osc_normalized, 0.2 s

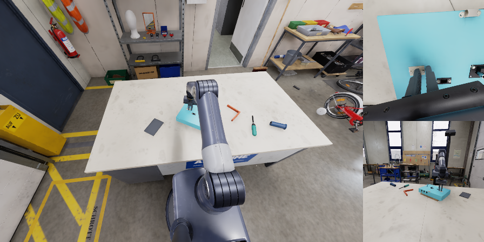R 685 3 80, -1 0 -100, -31 -95 1, 13. Base. Head -6 54. Camera 15 146 842, 58 -6 -81, -10 -99 0

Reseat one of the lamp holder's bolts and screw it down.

[0.004, 0.000, -0.014, 0.000, 0.000, 0.000, 0.77, 0.000, 0.000, 0.000, 0.000, 0.000]
